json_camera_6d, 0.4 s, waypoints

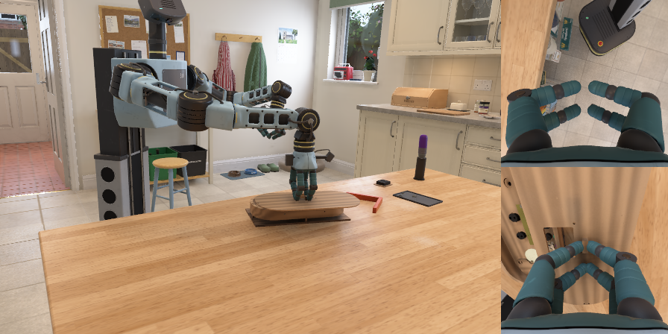R 151 83 1134, -1 97 22, 21 22 -95, 1, tips 18 -7 130, 19 9 131, -19 8 129, -19 -1 128. L 74 -114 1650, -26 97 -1, -71 -19 67, 8, tips 19 12 109, 19 -12 109, -19 -12 109, -19 12 109. Base. Camera 1228, 2 -97 -25
{"right": {"position": [0.151, 0.083, 1.134], "rotation": [0.978, -0.039, 0.204, 0.207, 0.219, -0.953], "gripper": 0.001, "thumb": [0.018, -0.007, 0.130], "index": [0.019, 0.009, 0.131], "middle": [-0.019, 0.008, 0.129], "ring": [-0.019, -0.001, 0.128]}, "left": {"position": [0.074, -0.114, 1.650], "rotation": [-0.649, -0.181, -0.739, -0.714, -0.189, 0.674], "gripper": 0.008, "thumb": [0.019, 0.012, 0.109], "index": [0.019, -0.012, 0.109], "middle": [-0.019, -0.012, 0.109], "ring": [-0.019, 0.012, 0.109]}, "base": [0.000, 0.000, 0.000]}

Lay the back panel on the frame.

{"right": {"position": [0.163, 0.078, 1.144], "rotation": [0.977, -0.045, 0.210, 0.215, 0.214, -0.953], "gripper": 0.000, "thumb": [0.019, 0.019, 0.114], "index": [0.019, -0.031, 0.096], "middle": [-0.019, -0.027, 0.102], "ring": [-0.019, 0.031, 0.100]}, "left": {"position": [0.074, -0.115, 1.649], "rotation": [-0.647, -0.178, -0.741, -0.717, -0.187, 0.671], "gripper": 0.008, "thumb": [0.019, 0.013, 0.109], "index": [0.019, -0.012, 0.109], "middle": [-0.019, -0.012, 0.109], "ring": [-0.019, 0.012, 0.109]}, "base": [0.001, 0.000, 0.000]}
